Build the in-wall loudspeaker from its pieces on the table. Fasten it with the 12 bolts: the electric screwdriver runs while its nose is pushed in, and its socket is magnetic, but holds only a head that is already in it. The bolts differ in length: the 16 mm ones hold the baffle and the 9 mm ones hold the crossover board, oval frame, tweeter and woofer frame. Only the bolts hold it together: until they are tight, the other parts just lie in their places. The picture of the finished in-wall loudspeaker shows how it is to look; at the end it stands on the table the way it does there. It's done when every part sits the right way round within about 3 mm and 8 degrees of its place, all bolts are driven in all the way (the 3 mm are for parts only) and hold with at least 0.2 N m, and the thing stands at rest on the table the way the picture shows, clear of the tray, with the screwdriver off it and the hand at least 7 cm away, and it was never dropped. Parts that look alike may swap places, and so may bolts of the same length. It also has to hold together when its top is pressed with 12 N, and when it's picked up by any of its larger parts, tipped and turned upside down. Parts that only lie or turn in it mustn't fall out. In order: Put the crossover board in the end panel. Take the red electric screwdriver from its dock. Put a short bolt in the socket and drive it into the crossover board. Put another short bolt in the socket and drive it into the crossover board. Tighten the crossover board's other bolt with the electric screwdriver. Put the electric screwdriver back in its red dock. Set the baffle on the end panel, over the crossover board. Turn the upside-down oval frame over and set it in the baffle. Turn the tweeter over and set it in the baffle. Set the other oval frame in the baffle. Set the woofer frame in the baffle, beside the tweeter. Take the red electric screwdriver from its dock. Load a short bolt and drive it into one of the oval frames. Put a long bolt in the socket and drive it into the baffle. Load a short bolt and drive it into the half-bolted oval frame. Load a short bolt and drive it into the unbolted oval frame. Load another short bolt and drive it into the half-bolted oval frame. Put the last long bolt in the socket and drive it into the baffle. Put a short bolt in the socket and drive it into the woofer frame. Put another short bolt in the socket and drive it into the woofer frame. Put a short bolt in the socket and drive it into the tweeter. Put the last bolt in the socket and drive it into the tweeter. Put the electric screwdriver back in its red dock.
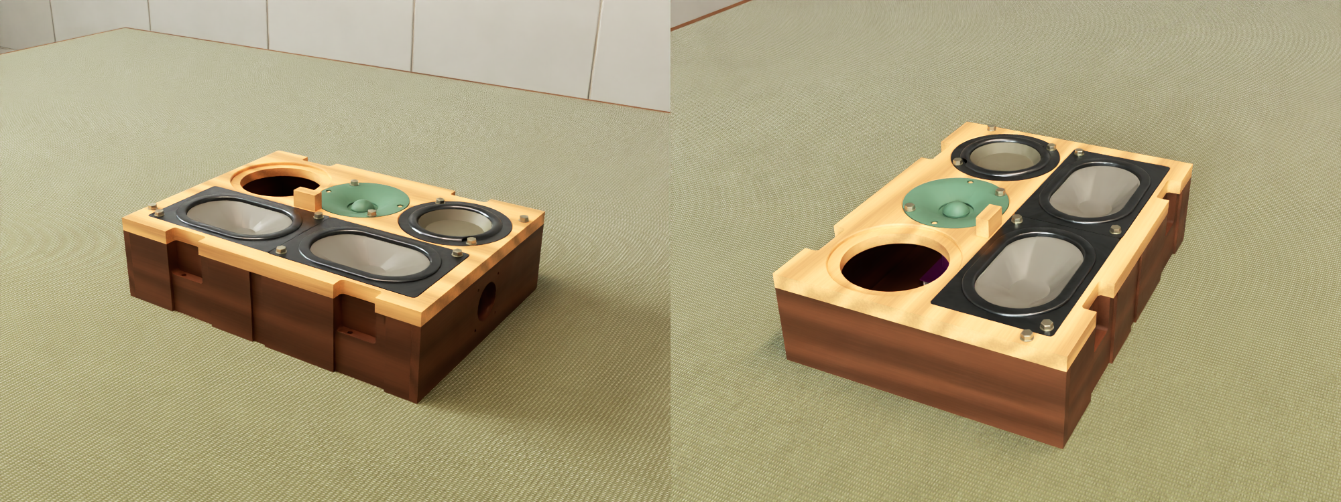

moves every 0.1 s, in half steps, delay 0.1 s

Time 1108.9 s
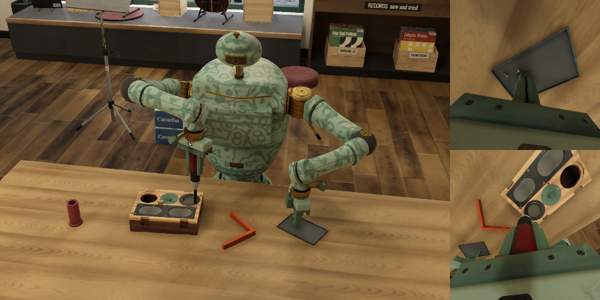C530 R476726600500600501420500560032e423671647 L565771586500600498515498401002e623713628

R500510500
hold
R500512500
hold
hold
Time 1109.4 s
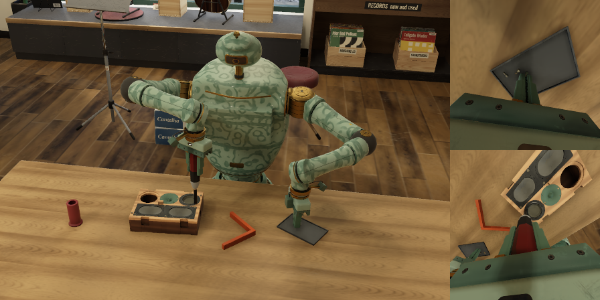C530 R476726600500600501420500560032e423671646 L565771586500600498515498401002e623713628

hold
hold
R499512502
hold
hold
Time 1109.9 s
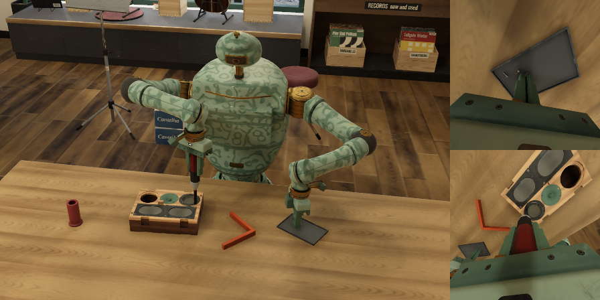C530 R476726600500600501420500560032e422671646 L565771586500600498515498401002e623713628

R500512500
hold
hold
hold
hold
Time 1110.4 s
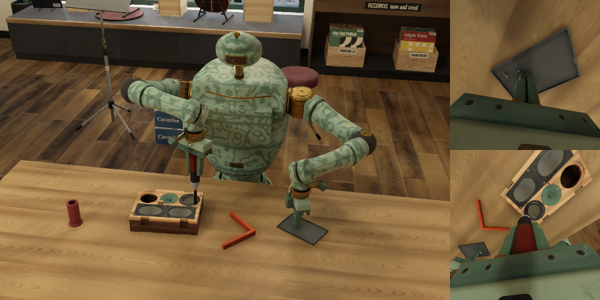C530 R476727600500600501420500560032e422671646 L565771586500600498515498401002e623713628

hold
hold
hold
hold
hold
